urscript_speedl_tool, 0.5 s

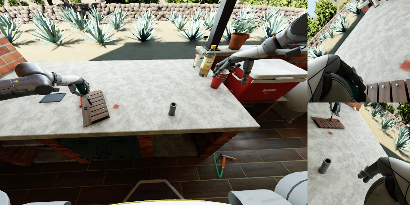R 356 271 421, 0 100 0, -79 0 61, 104, tips 9 -10 133, 26 112 135, 7 112 136, -11 43 71. L -431 413 482, -4 99 13, -50 9 -86, 23, tips 16 -32 133, 26 -67 135, 6 -74 136, -12 -64 131. Base. Camera 552, 0 72 70, 100 0 0

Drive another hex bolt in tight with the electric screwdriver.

speedl(in_tool([0.000, 0.000, 0.000, 0.00, 0.00, 0.00]), a=5) # right
rq_move(1) # right
set_thumb([0.000, 0.000, 0.000]) # right
set_index([0.000, 0.000, 0.000]) # right
set_middle([0.000, 0.000, 0.000]) # right
set_ring([0.000, 0.000, 0.000]) # right
speedl(in_tool([0.000, 0.000, 0.000, 0.00, 0.00, 0.00]), a=5) # left
rq_move(235) # left
set_thumb([0.000, 0.000, 0.000]) # left
set_index([0.000, 0.000, 0.000]) # left
set_middle([0.000, 0.000, 0.000]) # left
set_ring([0.000, 0.000, 0.001]) # left
set_base([0.000, 0.000, 0.000])
